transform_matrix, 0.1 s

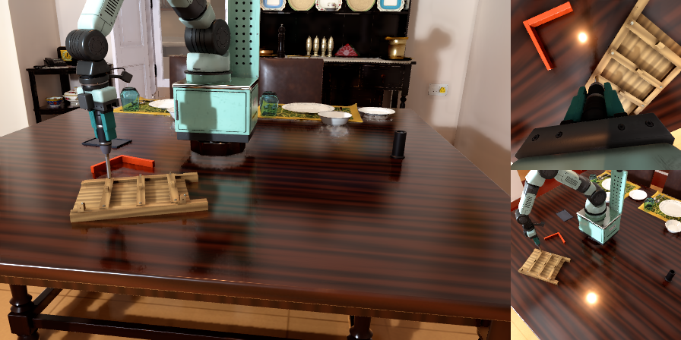R 419 -207 150, -10 5 -99, 44 90 0, 31. Camera 1436 313 429, -94 -12 -33, -13 99 1
matrix: -0.893 0.438 -0.102 0.419 0.436 0.899 0.051 -0.207 0.114 0.001 -0.993 0.150; gripper: 0.031

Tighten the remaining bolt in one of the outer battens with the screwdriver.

matrix: -0.893 0.439 -0.097 0.419 0.436 0.898 0.049 -0.206 0.109 0.001 -0.994 0.146; gripper: 0.000
